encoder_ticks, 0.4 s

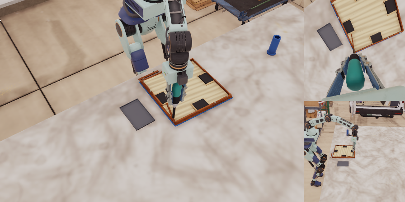R joints 26 59 -3 45 3 76 -15, 631 -306 182, 0 0 -100, 22 98 0, 35. Torso joints 344. Base. Camera 1214 -796 1099, -53 34 -78, 56 83 -1
2343,2722,2013,2557,2080,2914,1873,35,344,0,0,2048

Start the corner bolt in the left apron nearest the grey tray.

2342,2725,2012,2564,2080,2903,1873,0,344,0,0,2048
